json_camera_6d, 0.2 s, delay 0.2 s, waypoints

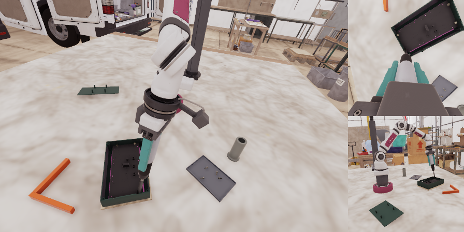R -63 103 381, -25 82 51, 33 -42 85, 34. Camera 1258, 10 -78 -62
{"arm": {"position": [-0.063, 0.103, 0.381], "rotation": [-0.909, -0.383, 0.167, 0.332, -0.418, 0.846], "gripper": 0.034}}

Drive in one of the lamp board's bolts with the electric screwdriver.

{"arm": {"position": [-0.065, 0.105, 0.378], "rotation": [-0.908, -0.386, 0.164, 0.332, -0.424, 0.843], "gripper": 0.000}}
